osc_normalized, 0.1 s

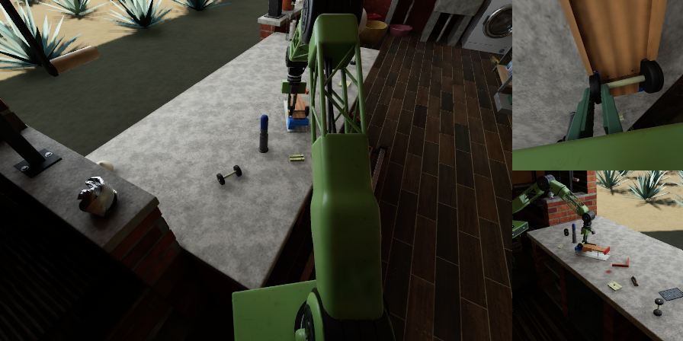R 972 -125 98, -19 4 -98, -15 -99 -1, 13. Base. Head -8 48. Camera 18 184 740, 66 -9 -74, -14 -99 0

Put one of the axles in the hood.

[0.001, 0.001, -0.016, 0.000, 0.000, 0.000, 1.00, 0.000, 0.000, 0.000, 0.000, 0.000]
